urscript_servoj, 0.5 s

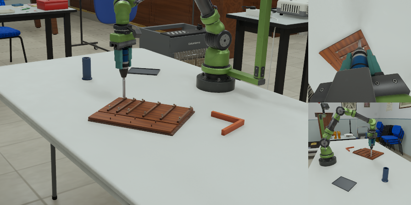R joints 3 27 -1 87 -21 78 48, 457 -31 159, -1 1 -100, -97 -26 1, 38. Camera 1341 1396 598, -55 -76 -33, -81 58 2
servoj([0.0576, 0.4713, -0.0174, 1.5236, -0.3730, 1.3644, 0.8411])
rq_move(153)

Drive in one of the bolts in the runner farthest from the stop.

servoj([0.0577, 0.4653, -0.0180, 1.5220, -0.3731, 1.3650, 0.8402])
rq_move(255)
